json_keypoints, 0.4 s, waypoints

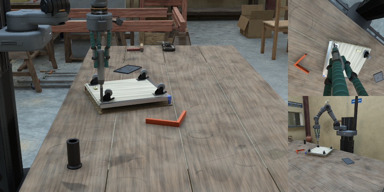R 426 -251 206, -1 0 -100, -96 27 1, 33. Base. Camera 585 -1926 649, 1 94 -33, 100 -1 -1
{"arm": {"points": [427.4, -251.8, 326.1, 451.3, -258.5, 205.7, 400.3, -244.1, 206.5]}, "base": [0.0, 0.0, 0.000]}

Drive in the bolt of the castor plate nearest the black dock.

{"arm": {"points": [425.5, -253.0, 327.1, 443.6, -255.8, 206.8, 404.7, -248.9, 207.3]}}
